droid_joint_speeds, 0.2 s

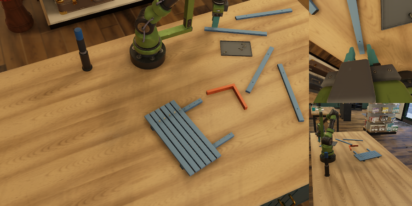R joints -51 36 55 115 -54 58 52, -35 373 57, 0 0 -100, 87 -49 0, 38. Camera 1026 -385 1171, -53 22 -82, 38 92 -1

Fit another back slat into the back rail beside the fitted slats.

[-0.07, 0.05, -0.07, 0.07, -0.06, -0.15, 0.18, 0.59]
